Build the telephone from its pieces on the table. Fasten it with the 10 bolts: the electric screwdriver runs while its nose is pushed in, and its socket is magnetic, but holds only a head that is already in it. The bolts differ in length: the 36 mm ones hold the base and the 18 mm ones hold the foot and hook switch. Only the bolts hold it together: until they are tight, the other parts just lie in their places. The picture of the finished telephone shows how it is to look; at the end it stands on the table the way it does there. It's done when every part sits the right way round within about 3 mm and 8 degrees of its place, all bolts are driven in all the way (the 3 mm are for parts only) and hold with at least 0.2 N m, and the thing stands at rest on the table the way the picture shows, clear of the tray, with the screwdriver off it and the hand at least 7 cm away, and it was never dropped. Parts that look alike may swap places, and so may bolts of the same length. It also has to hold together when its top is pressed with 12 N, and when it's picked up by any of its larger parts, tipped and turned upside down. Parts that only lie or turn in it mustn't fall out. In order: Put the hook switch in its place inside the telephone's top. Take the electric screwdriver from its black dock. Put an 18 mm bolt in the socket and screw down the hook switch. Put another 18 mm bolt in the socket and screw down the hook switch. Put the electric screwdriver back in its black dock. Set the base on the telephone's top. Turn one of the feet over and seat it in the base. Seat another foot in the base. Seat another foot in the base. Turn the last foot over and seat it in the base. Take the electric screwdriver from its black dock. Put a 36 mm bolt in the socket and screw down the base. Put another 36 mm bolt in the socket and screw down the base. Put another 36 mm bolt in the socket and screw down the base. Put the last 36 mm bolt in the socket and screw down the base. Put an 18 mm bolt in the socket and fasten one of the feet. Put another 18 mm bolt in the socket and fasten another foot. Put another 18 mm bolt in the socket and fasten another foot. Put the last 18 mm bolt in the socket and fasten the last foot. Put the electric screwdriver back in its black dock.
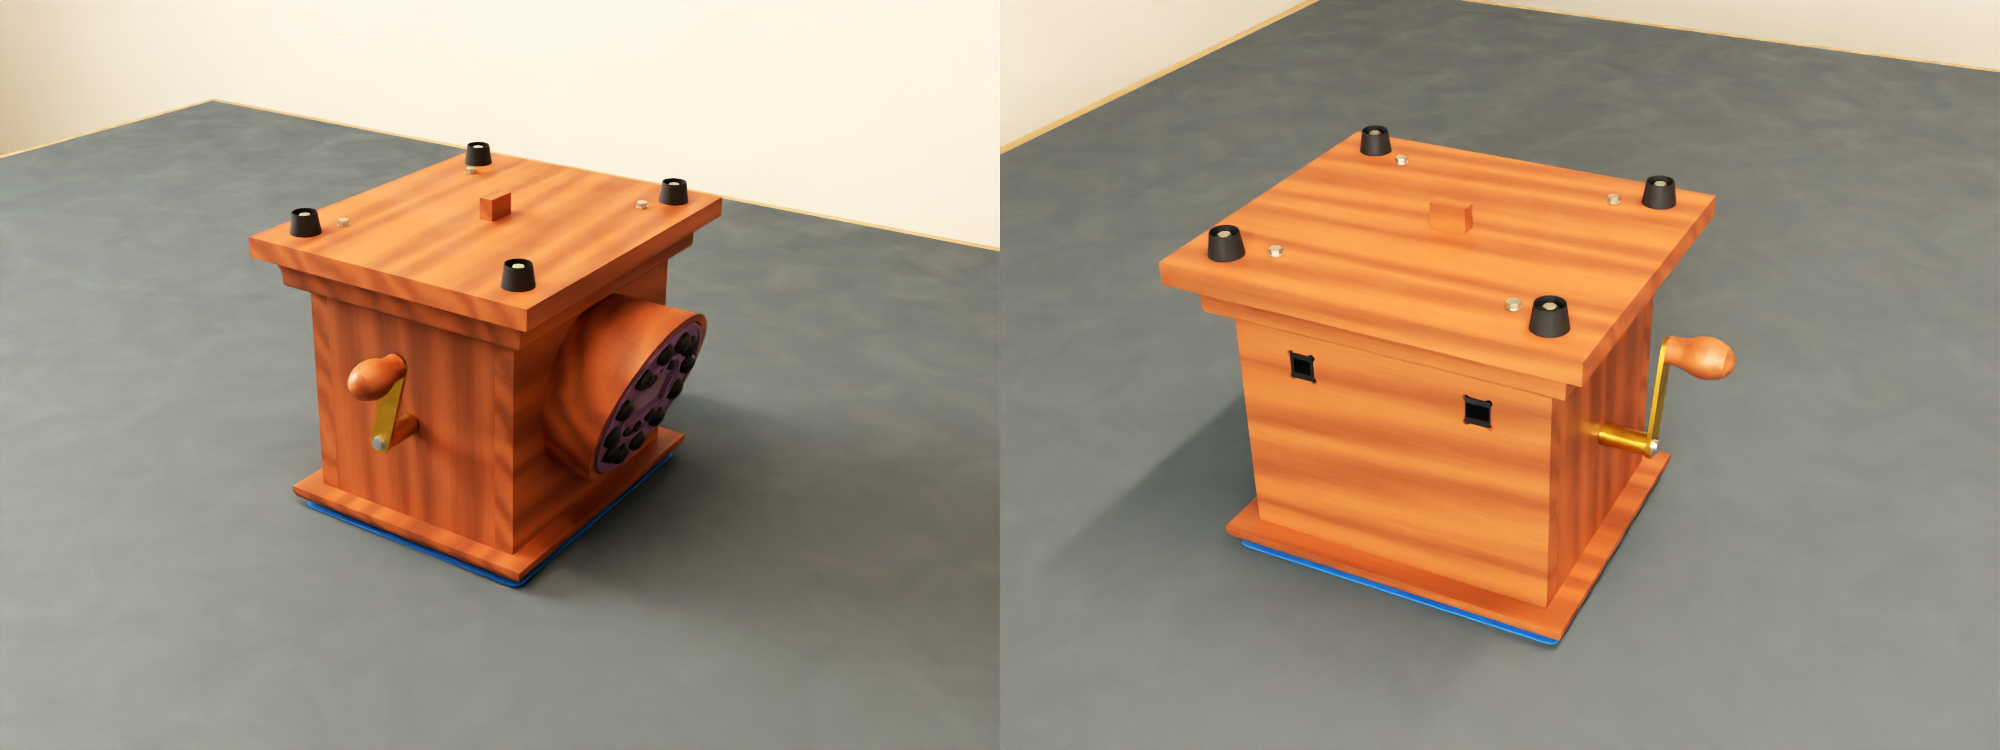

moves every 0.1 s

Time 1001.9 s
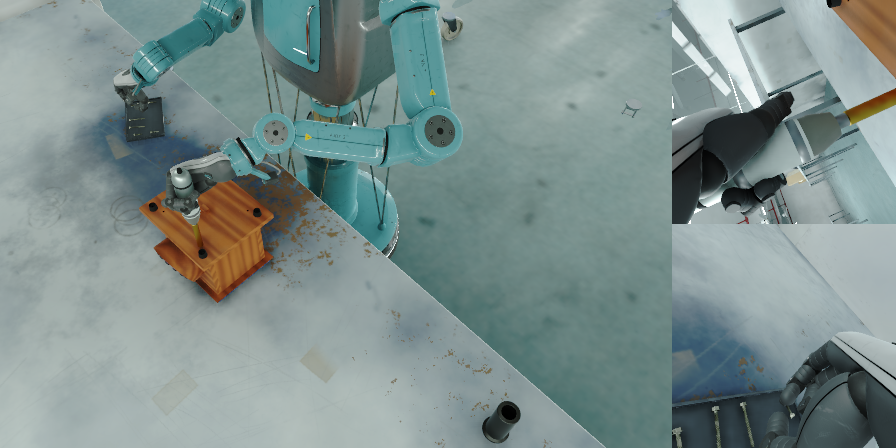C553 R368749529495600503418494557003t518534607i518560608m507543574e424710579 L432684388469536412595508470000t565404579i520470575m505470562e540678433

hold
hold
hold
hold
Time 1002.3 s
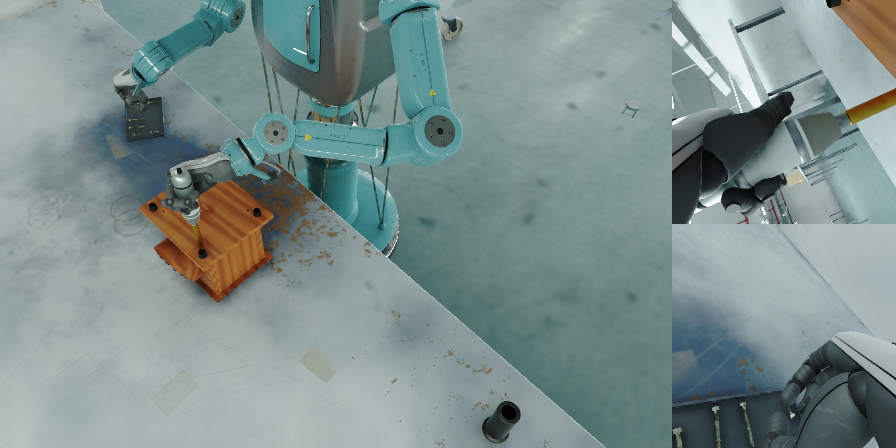C553 R368749529495600503418494557003t518534607i518560608m507543574e424710579 L432684388469536412595508470000t565404579i520470575m505470562e540678433

hold
hold
hold
hold
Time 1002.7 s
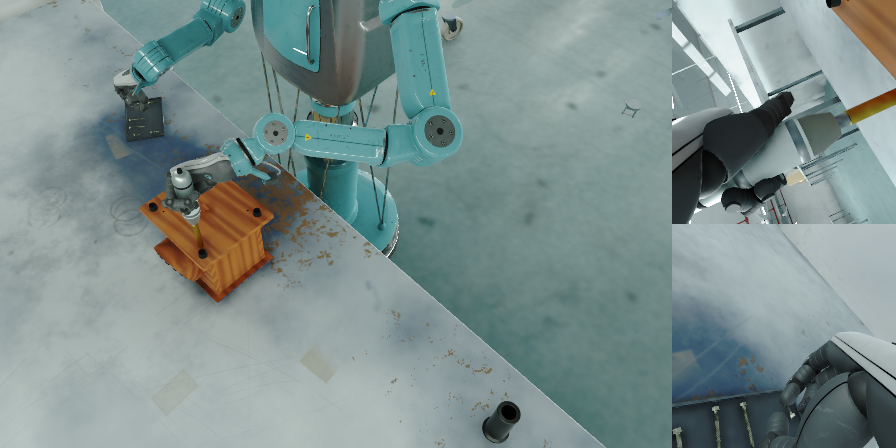C553 R368749529495600503418494557003t518534607i518560608m507543574e424710579 L432684388469535412595508470000t565404579i520470575m505470562e540678433

hold
hold
L500506500500500500500i501500492
hold
